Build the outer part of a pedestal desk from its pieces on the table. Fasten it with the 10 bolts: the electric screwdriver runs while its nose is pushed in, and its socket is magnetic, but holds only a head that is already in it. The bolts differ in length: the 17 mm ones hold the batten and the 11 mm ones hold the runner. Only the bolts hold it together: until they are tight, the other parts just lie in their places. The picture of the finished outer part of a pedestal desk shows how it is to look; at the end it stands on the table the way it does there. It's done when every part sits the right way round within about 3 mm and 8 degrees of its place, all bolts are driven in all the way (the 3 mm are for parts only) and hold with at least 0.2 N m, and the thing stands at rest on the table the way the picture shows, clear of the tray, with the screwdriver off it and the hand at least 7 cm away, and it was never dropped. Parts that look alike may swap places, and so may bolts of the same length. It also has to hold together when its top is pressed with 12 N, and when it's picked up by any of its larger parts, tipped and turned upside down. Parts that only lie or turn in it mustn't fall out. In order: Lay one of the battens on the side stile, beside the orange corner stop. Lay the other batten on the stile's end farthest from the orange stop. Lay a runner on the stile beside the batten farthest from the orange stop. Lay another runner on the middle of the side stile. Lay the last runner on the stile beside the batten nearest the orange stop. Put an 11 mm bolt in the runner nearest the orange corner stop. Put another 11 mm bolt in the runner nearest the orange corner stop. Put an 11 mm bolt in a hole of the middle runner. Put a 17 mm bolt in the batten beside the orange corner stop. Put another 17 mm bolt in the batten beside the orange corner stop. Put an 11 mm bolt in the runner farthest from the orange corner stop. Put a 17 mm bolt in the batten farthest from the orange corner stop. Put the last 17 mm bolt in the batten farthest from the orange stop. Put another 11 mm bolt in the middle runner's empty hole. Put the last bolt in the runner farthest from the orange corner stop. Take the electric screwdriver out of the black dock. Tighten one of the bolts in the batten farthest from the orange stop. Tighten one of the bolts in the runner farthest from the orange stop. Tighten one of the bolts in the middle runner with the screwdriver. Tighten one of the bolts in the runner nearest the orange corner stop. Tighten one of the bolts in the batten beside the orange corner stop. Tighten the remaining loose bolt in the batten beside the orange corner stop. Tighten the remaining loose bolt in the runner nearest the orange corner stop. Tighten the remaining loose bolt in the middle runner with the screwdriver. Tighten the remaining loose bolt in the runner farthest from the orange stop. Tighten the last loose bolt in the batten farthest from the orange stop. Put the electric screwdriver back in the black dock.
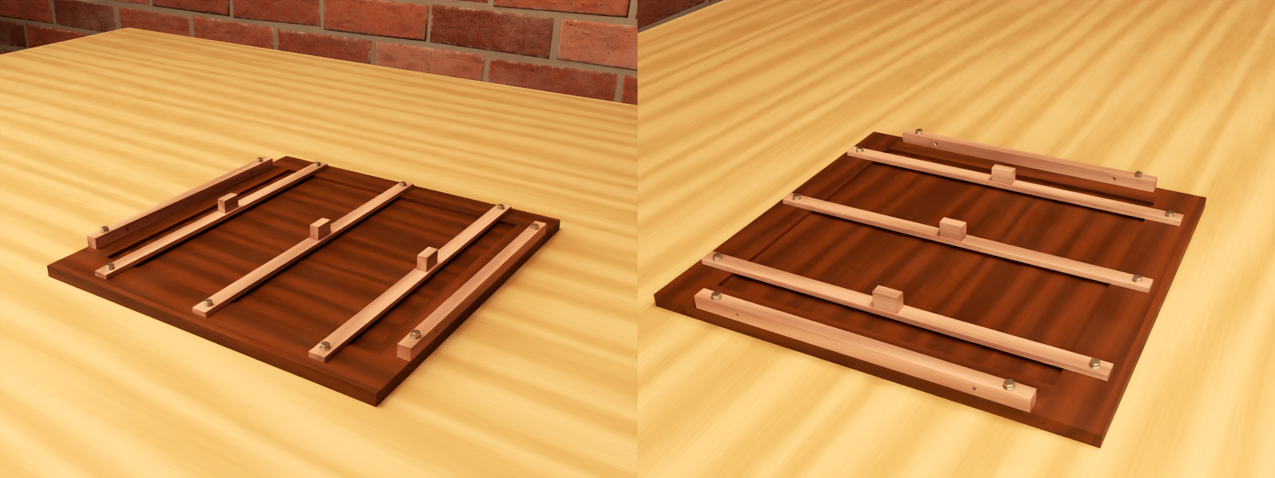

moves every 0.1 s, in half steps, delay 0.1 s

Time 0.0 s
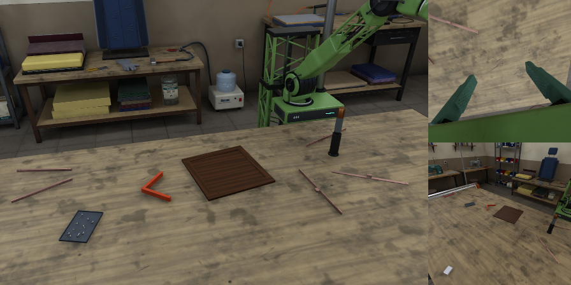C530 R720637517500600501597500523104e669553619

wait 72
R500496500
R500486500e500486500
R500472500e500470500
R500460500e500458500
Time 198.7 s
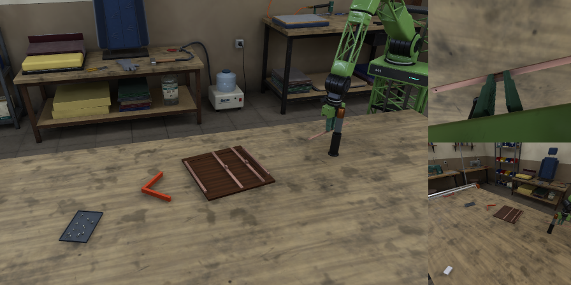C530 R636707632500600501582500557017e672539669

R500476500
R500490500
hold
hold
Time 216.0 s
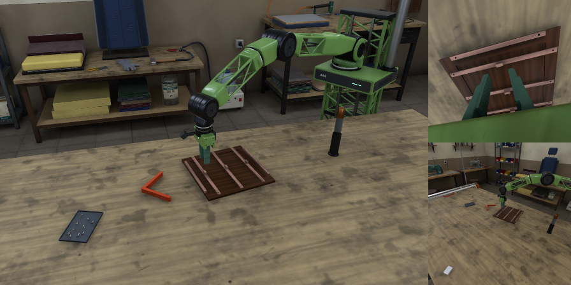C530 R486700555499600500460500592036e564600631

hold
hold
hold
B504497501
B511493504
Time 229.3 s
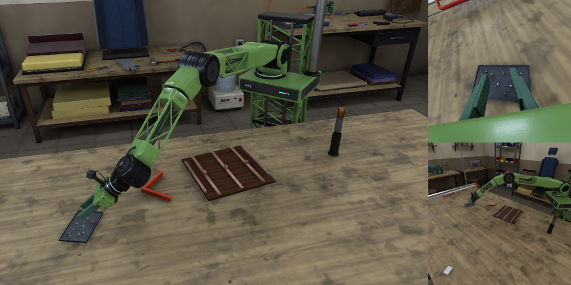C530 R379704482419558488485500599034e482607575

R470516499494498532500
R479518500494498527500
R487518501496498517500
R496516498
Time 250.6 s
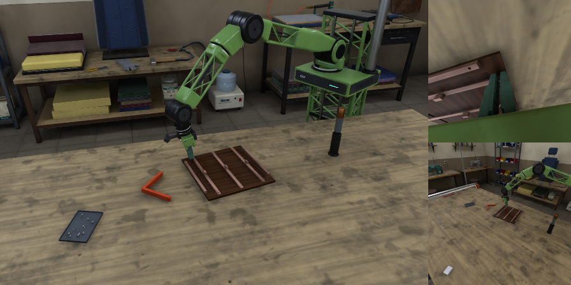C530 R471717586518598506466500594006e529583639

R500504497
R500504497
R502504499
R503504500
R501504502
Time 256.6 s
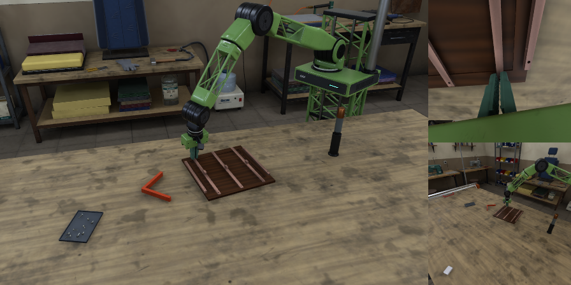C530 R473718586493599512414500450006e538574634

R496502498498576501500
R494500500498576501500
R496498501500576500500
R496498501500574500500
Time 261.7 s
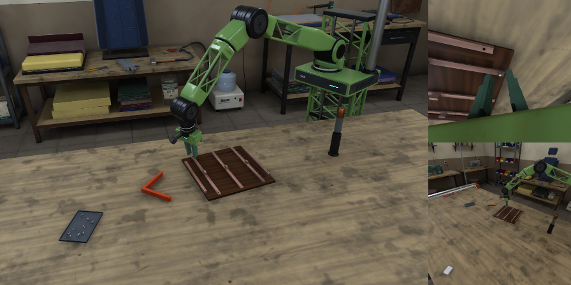C530 R472713586509599511422500562026e534577637

R501498502
hold
hold
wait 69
R500496500
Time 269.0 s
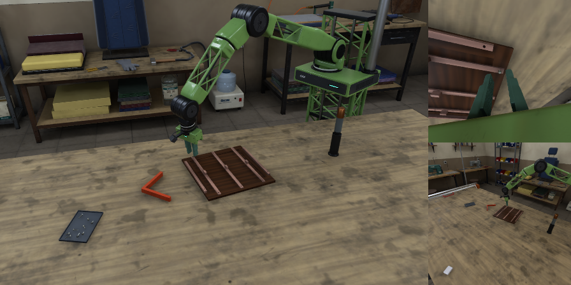C530 R472712586509599511422500562026e534576637

R500484500
R500472500
R500464500
R500468500
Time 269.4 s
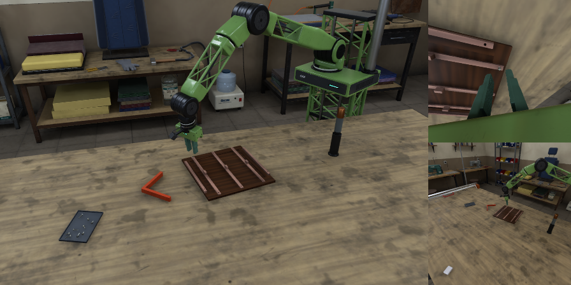C530 R472708586509599511422500562026e534574638

R500480500
hold
hold
hold
hold
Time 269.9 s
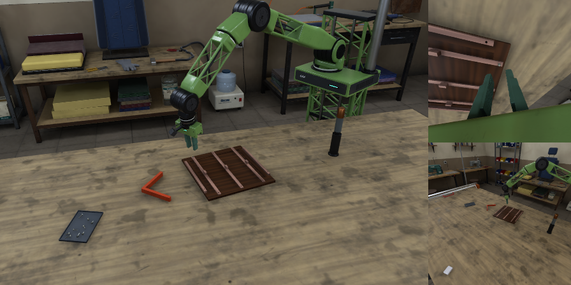C530 R472704586509599511422500562026e535571639

B503499500
B509495501
R499502498 B518491502
B526488503
B533483504
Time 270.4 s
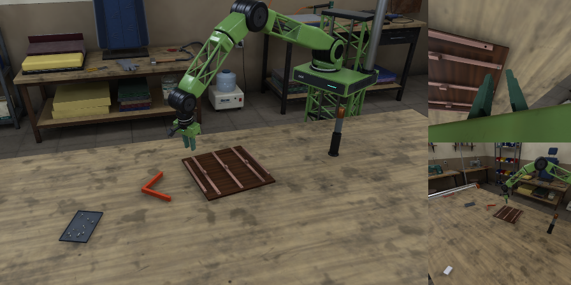C530 R469704585509599511421500562026e532571637

B540479505
B546477506
B551475507
B555472507
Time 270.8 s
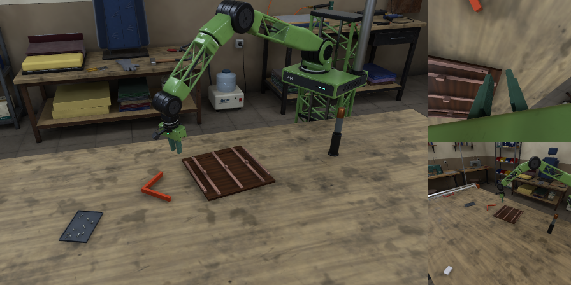C530 R453704578509599512421500561026e515571631

B559469507
B561467507
B562466508
B563466508
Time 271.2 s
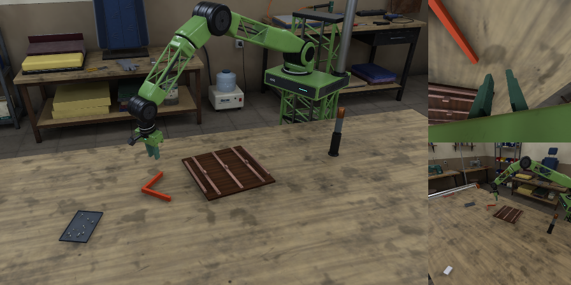C530 R430704567508599512419500559026e491571622

B562466508
B560467507
B557468507
B553469507
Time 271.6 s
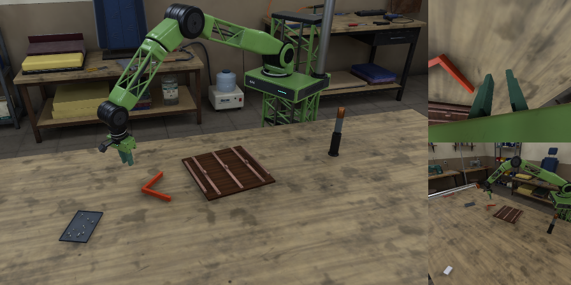C530 R405704555508599512418500557026e464571612

B549471507
B544475505
B538478505
B531481504
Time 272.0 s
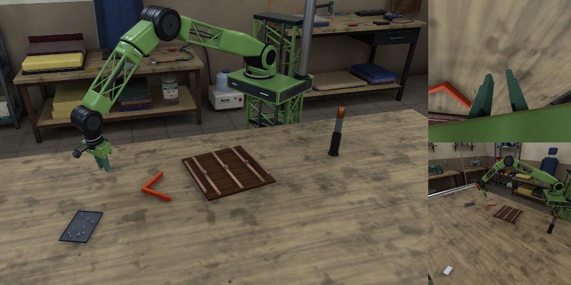C530 R384704546508599512417500556026e443571603

B524485503
B516490502
B508495501
hold
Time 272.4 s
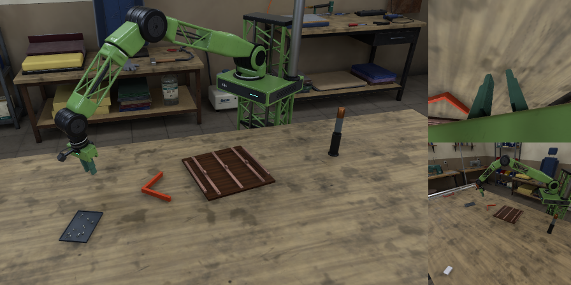C530 R373705541508599512416500555026e432571599

hold
hold
hold
hold
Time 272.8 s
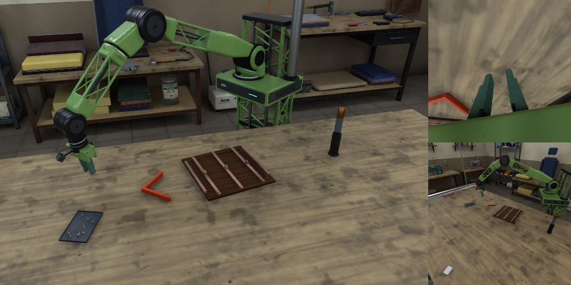C530 R373704541508599512416500555026e431571599

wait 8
R502496490494496500500
R501490477486490499500
R504484456475482498500
R508482440465474496500
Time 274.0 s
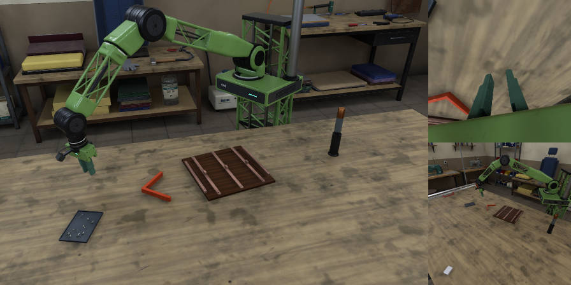C530 R373703539508599508415502552026e431570600

R510480427458468497500
R511480424453466498500
R511484424453468498500
R510488427456468499500
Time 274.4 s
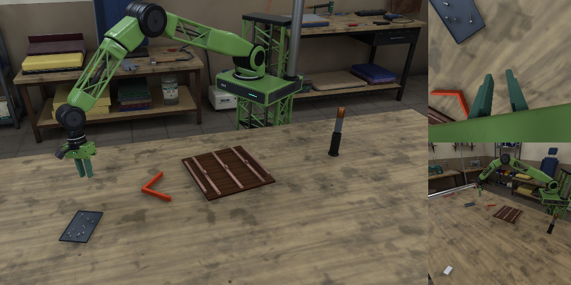C530 R375700524511598481406516529026e432566601

R510492427456468499500
R513494427456468499500
R515498426453468498500
R516502422451466498500
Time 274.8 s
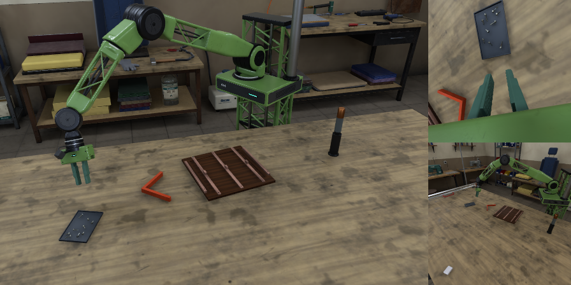C530 R377698509519588456402521501026e429570601

R515508420449464497500
R518512418446462497500
R519518419445462498500
R519526425448464498500
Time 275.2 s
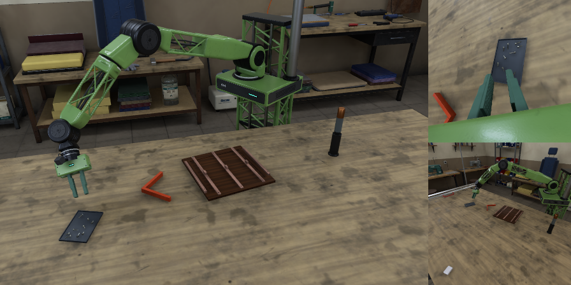C530 R381699492534568435407517469026e424586598

R517532434453468498500
R513536451463476498500
R509534468476484497500
R505526485487492498500
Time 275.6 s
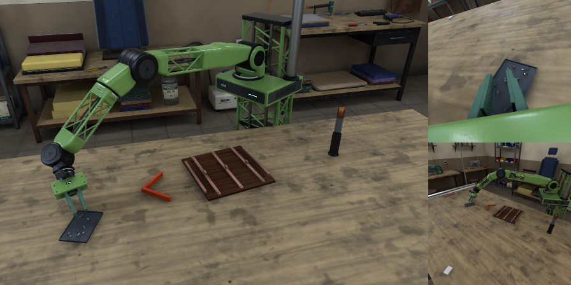C530 R384705479551545427417503445026e420613594

R503518495
hold
R500502500
hold
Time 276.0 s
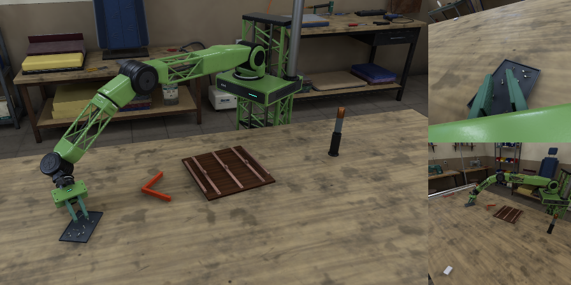C530 R385709477554541426419501442026e420622593

hold
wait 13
R500502500498500501496
R502506496
R505512493499500498493
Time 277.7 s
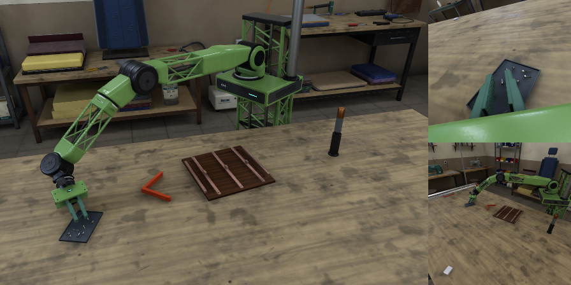C530 R385709477553541426419500442022e420622593

R508520491
R508524493502500499500
R506524495502500499497
R503518497
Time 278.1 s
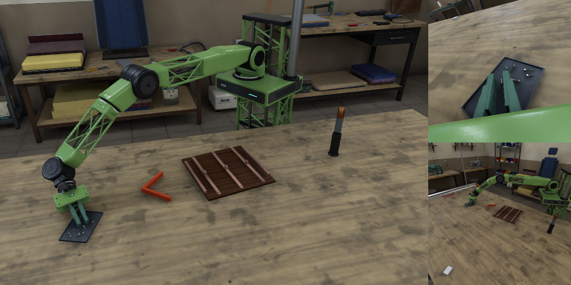C530 R386714475554540426419501442011e420626592

R500512497
hold
R500504500
R500504500500500500489
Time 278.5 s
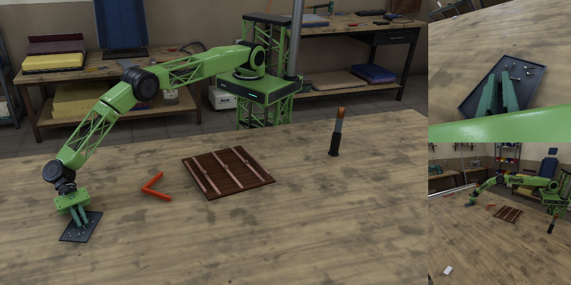C530 R386715475554540426419501442011e421628591

hold
hold
hold
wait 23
R501498502
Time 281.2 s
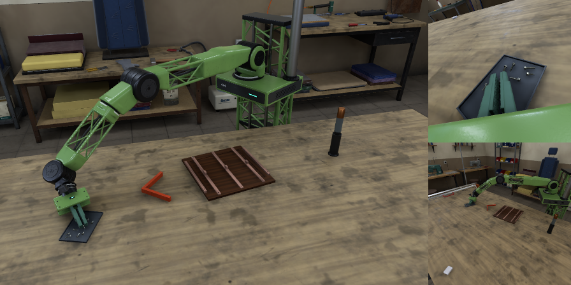C530 R386715475554540426419501442006e421629591

R501492502
R500476500
R500458500
R500444500
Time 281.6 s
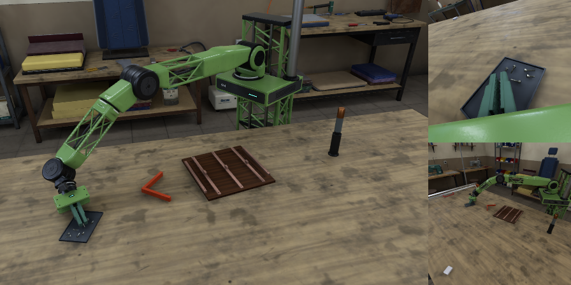C530 R386712475554540426419502442006e421626591

R498440501
R498448501
R500462500
R502480499
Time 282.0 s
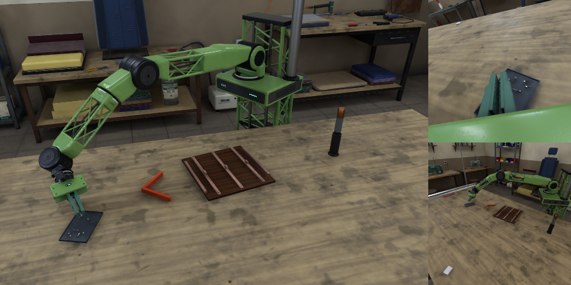C530 R386701475554540426419501442006e421616592

R500492500
hold
hold
hold
B499501501
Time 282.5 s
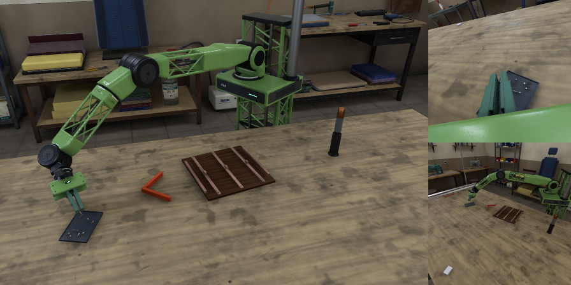C530 R386699475554540426419501442006e421614592

B492505507
R502500499 B482511517
B470519528
R503498497 B460525537
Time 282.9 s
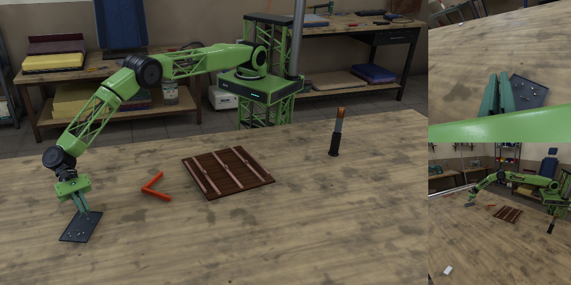C530 R395699472556540427420502440006e428614591

B453531544
B451536548
B451539550
B453540549
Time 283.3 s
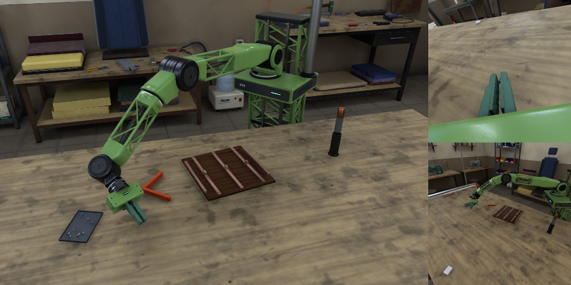C530 R450699459564540435428501430006e468614581

B457538545
B464534539
B474528532
B483520522
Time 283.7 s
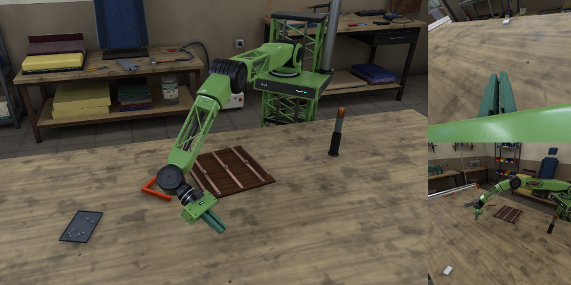C530 R512699451572540444438501421006e513614573

B491509511
hold
hold
hold
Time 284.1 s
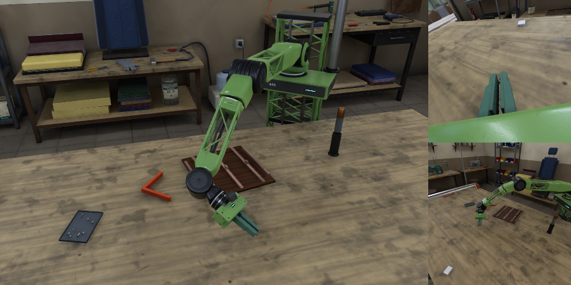C530 R531699449575540447442501419006e527614572

hold
hold
hold
hold
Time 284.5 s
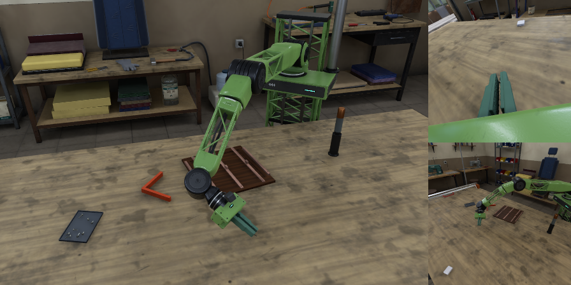C530 R531699449575540447442501419006e527614571

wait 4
R500500503498498501500
R497502508494494508500
R493502517489490518500
R490504528481482530500
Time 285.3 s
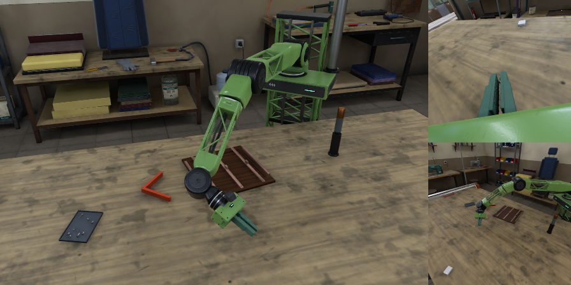C530 R531699450575541448443498418006e527613572

R486504539473472539500
R483506544469466543500
R483506547469462546500
R483506547469458546500
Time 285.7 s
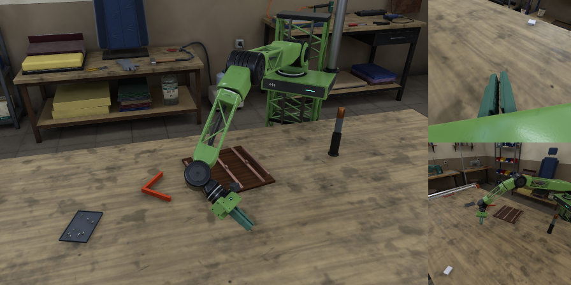C530 R528700457572551452463470412006e526605574

R481506548467456545500
R480508547469454543500
R481506548470454542500
R481504546469452541500
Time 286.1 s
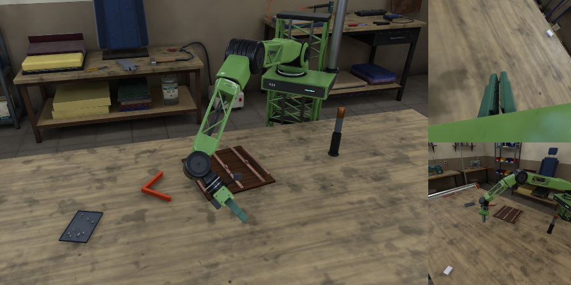C530 R524702467567563460505443418006e525595576

R481504546471450539500
R481506546472448538500
R481506546474446537500
R479506545475444535500
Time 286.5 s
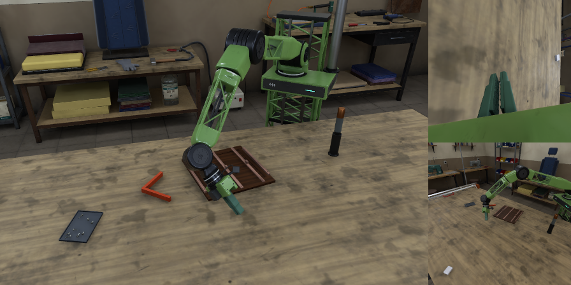C530 R520703477560573468549435442006e525586579

R480504544475444532500
R481502546477442531500
R481504546478442530500
R483506544480440528500
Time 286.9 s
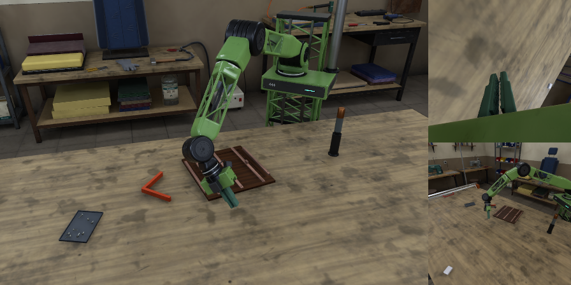C530 R515703487552582477581444482006e525579582

R483502544478438527500
R483502544480438526500
R480504544481438524500
R480502544483436523500
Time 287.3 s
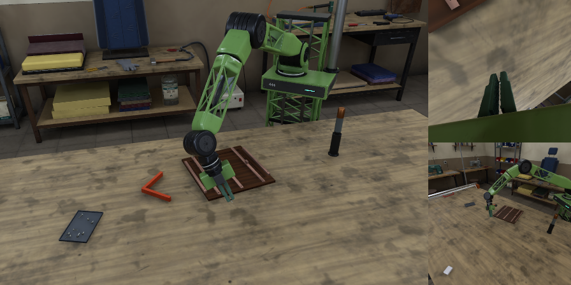C530 R512704496544589484588462529006e526573584

R480502544484436522500
R482504543486436520500
R483504544487434519500
R480502544487434519500
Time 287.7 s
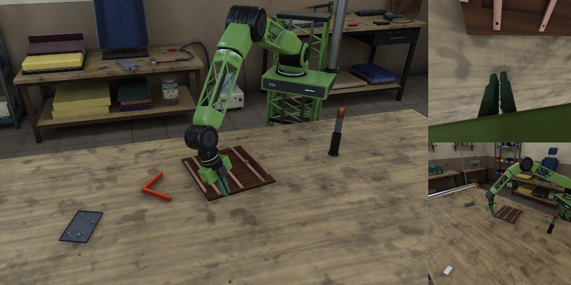C530 R508705505535593492568481571006e526568586

R480500544489434518500
R482500543490432516500
R483502541493434514500
R482504540494436511500
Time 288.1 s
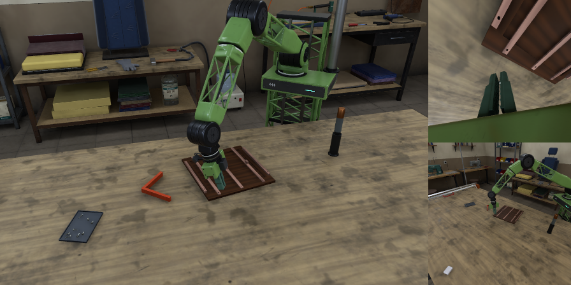C530 R504705515525597498527495596006e527563589

R485510534495444510500
R490516528495458507500
R493520517498474504500
R495520507
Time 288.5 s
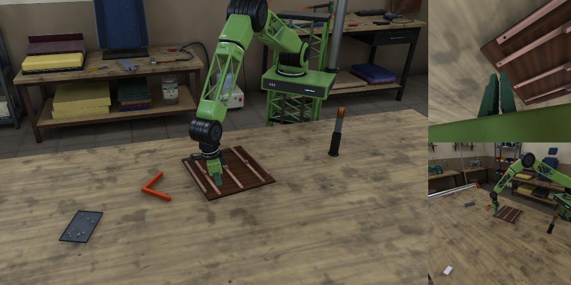C530 R501707522518598503487500599006e527560590

R498516501
R500508500498500501500
hold
R500498500500500500500
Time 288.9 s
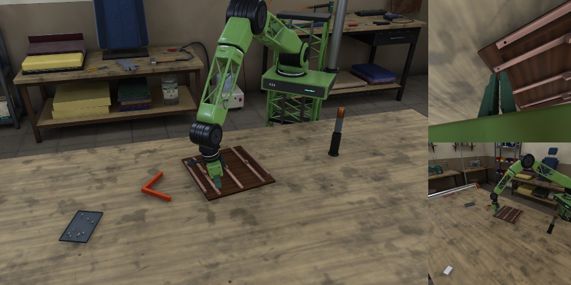C530 R500710523517598504482500598006e527562589

hold
hold
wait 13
R500502500
R500504500
